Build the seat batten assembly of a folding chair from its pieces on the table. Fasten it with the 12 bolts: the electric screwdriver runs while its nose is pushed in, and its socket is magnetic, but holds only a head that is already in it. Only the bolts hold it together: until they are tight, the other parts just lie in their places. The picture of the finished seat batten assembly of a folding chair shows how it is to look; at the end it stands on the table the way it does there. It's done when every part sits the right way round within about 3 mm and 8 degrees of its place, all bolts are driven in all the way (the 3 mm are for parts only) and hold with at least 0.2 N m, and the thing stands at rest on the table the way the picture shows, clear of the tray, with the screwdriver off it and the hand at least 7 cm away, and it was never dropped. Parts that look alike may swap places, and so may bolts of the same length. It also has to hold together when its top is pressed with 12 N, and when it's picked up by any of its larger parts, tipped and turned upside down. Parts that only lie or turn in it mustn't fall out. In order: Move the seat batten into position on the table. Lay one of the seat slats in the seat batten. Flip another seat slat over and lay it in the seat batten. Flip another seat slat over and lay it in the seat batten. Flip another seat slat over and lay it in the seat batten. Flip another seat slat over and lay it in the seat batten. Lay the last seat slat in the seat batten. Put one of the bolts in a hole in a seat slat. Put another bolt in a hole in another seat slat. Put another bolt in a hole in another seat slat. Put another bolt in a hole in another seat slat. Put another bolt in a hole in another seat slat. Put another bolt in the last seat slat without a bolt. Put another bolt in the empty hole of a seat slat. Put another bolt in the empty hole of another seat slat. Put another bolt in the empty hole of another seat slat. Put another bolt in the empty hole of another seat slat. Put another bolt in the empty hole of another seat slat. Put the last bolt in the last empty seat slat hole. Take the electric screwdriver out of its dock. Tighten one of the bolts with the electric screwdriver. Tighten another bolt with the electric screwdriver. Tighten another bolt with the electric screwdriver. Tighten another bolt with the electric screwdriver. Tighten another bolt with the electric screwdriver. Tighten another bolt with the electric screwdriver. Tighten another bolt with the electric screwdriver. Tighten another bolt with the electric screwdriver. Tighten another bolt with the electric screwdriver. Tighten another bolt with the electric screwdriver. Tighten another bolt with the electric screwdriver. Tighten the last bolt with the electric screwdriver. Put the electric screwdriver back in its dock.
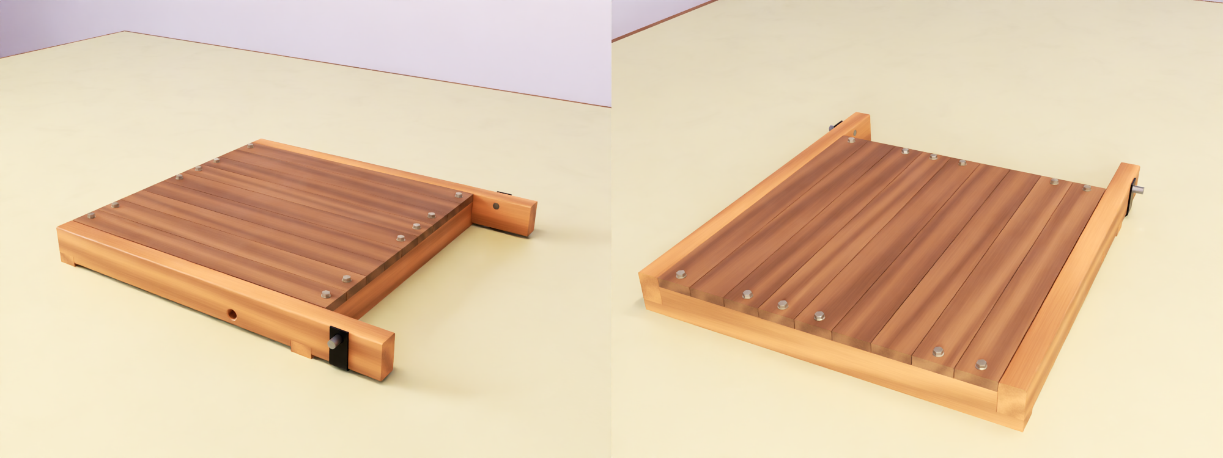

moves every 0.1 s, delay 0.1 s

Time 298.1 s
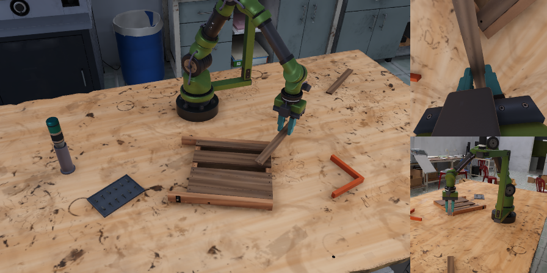C539 R569698502500600500419500558026e522589536

R477499471500524500500
R477498471499524500500
R476498470499524501500
R476498469500524501500
R475499468500524500500
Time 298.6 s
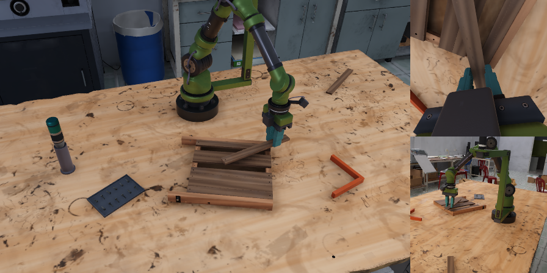C539 R555697484500600500457500590026e519589532

R474499467499524500500e495503486
R474499467499523500500
R475500468500522500500
R479502472500519500500
R483504478499514500500
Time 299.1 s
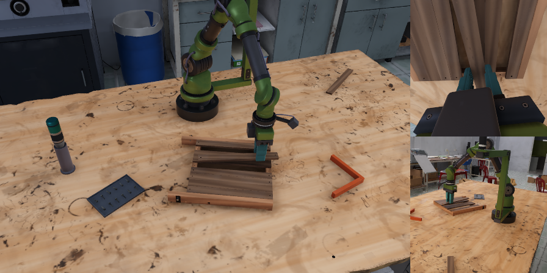C539 R541697467500600500500500600026e518591524

R489506486499509500500
R494507493
R498506498500501500500
hold
hold
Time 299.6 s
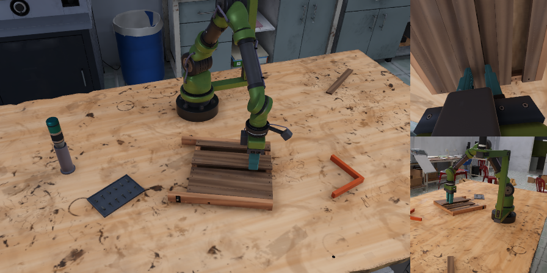C539 R537700462500600499511501599026e518594520

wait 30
R500501500498500501500
R500503500495501501500
R500504500494501501500
R500503500494500501500
R500503500495500501500
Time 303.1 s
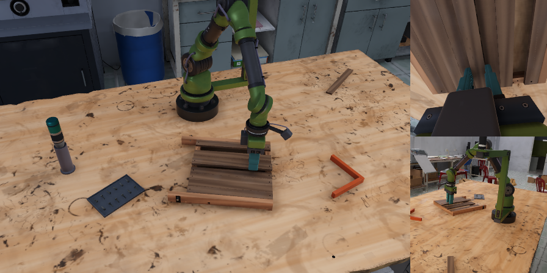C539 R537701462499600493512507599026e519593522

R500504500497500500500
R500503500
R500502500
R500501501
R500501502
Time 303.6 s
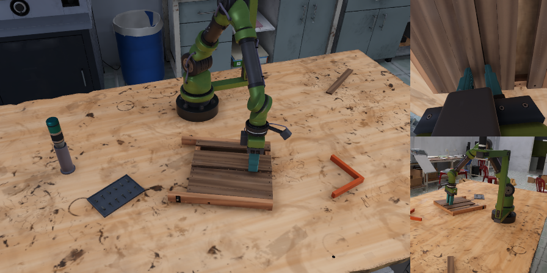C539 R537703462499599489512512599026e520593523

R500500501502500500500
R500501500506500500500
R500502500508500499500
R500502500508500499500
hold
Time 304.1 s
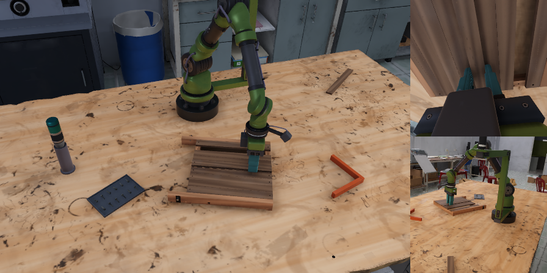C539 R537704462499600496512504599026e519594520

R500501500502500500500
hold
hold
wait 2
Re507501503
R500500500500500500514
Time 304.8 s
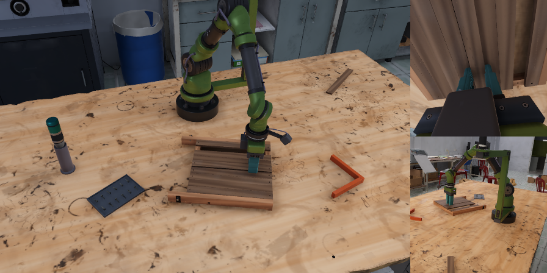C539 R537704462500600500512500599026e519595518

R500500500500500500507
hold
hold
hold
hold
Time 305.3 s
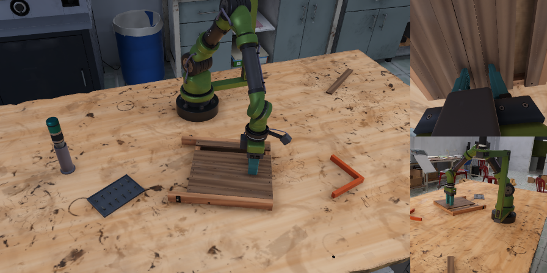C539 R536704462500600500512500599035e521596519

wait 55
R501496500
R501490500
R505486506500495500500
R513485516499487499500
R521488526499480499500
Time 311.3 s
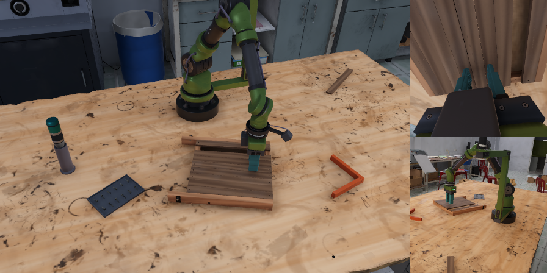C539 R537700463500600500509500600033e520594521

R527492532499474498500
R528496535500472498500
R528498535499471499500
R527499534499471499500
R526500533499471498500
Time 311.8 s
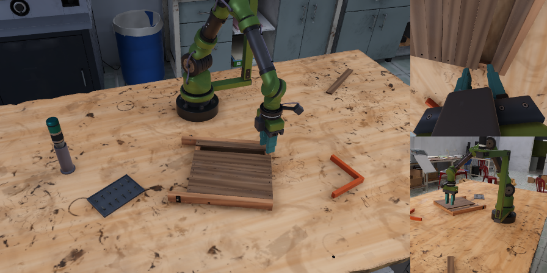C539 R550696478502600499468502595033e518589531

R525500532499472498515
R525500531499472498500
R525499530499471498500
R524499530499471499500
R524500530499472499500
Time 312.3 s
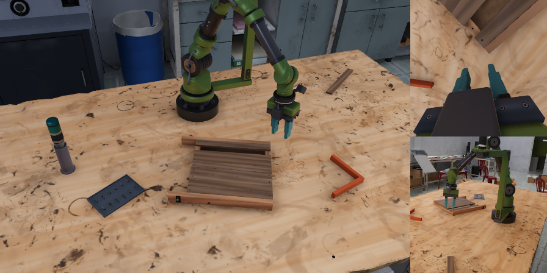C539 R565696497507600499420506560044e518587536

R524499530499471498500
R524499529499471498500
R524499528499472498500
R523500528498472498500
R522499528498471497500
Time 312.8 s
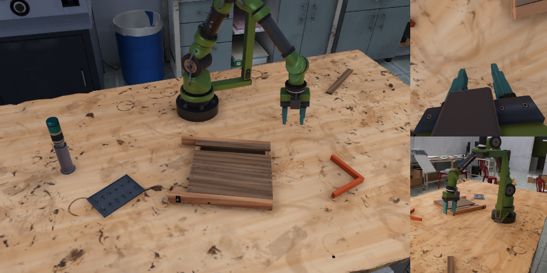C539 R578696513509600501401509509048e520588538

R522500528499471497500
R522500527499472498500
R523500528498472498500
R523499528498472497500
R522499528498471497500
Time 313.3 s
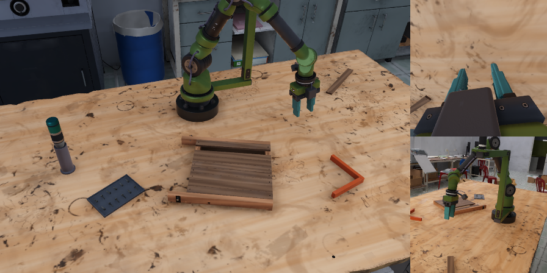C539 R590696526512599503409512461048e525590539

R522499528498471497500
R523500529498472497500
R523500529498472497500
R523500529498472497500
R523500529498472496500
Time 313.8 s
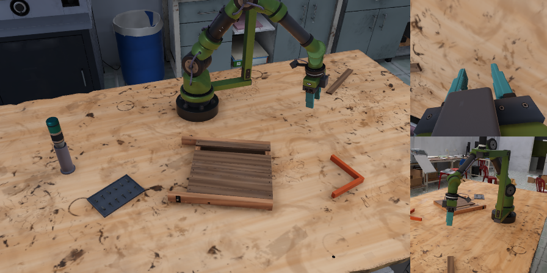C539 R603695543515599507448514416048e532593539

R523500530498471496500
R523499530498471497500
R524499530498472496500
R525499532498472496500
R525499533498472496500
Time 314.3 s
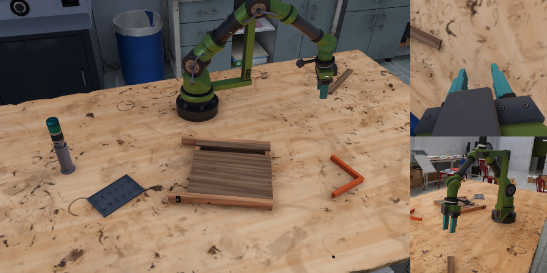C539 R617695559517598511500511401048e541600539

R525499534498472495500e521521502
R526500534498472495500e523526499
R527501534498472495500
R527502534499473495500e525533506
R525503534499475496500e524536507
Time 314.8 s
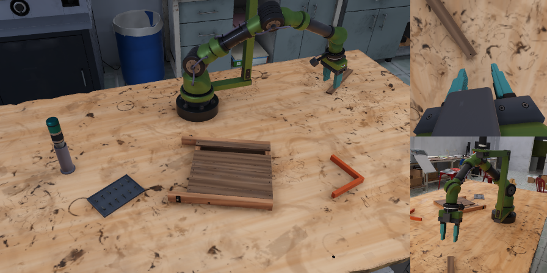C539 R631695578517597516551505414048e554612541

R522506527499479496500e521534509
R517510521499483496500
R511511513499489497500e510521506
R505510506
R502507501
